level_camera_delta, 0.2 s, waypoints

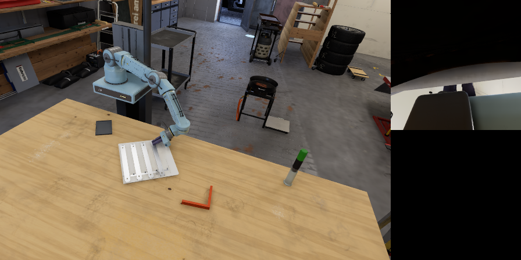R -135 906 1091, -82 50 -29, 33 0 -94, 8. Base. Camera 1691, 7 58 81, 99 -12 0

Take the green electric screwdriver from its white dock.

R500500500500500500501 B500500500
